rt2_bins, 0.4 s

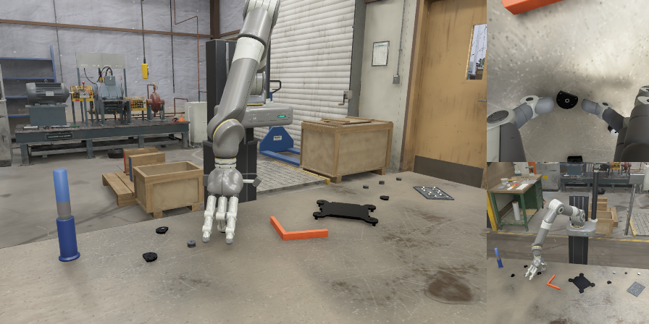R 467 -320 14, 3 -3 -100, 80 -60 4, 45, tips 0 -35 158, 30 124 158, 0 33 160, -30 125 157. Base. Camera 1325 -763 426, -84 49 -22, 50 86 0

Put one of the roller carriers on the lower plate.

0 128 128 123 128 128 128 180 128 128 128 128 128 128 128 128 128 128 128 128 128 128 128
